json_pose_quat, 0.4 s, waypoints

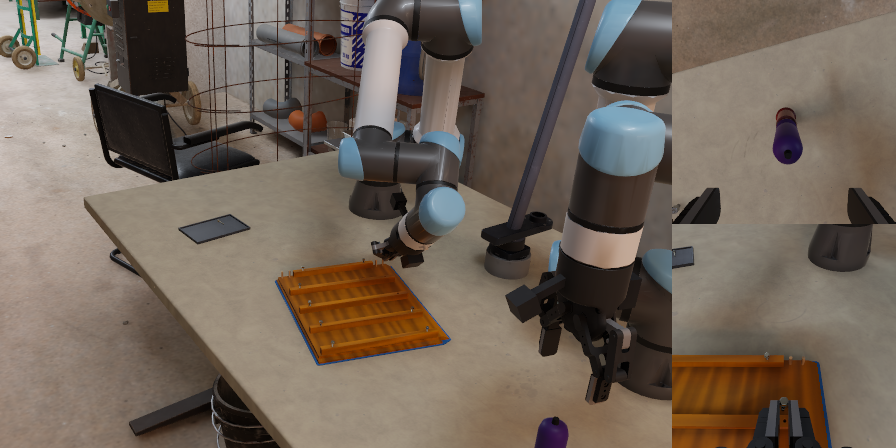R 298 -56 851, -19 -71 -68, -97 25 0, 6. L 543 581 1056, 1 0 -100, -26 -97 0, 85. Camera 1157 989 1547, -51 -75 -43, -83 55 4
{"right": {"position": [0.298, -0.056, 0.851], "rotation": [0.318, 0.560, -0.725, 0.244], "gripper": 0.006}, "left": {"position": [0.543, 0.581, 1.056], "rotation": [0.000, -0.992, 0.130, -0.003], "gripper": 0.085}}

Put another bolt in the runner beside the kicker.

{"right": {"position": [0.298, -0.056, 0.823], "rotation": [0.319, 0.560, -0.725, 0.244], "gripper": 0.004}, "left": {"rotation": [-0.001, -0.992, 0.130, 0.000]}}
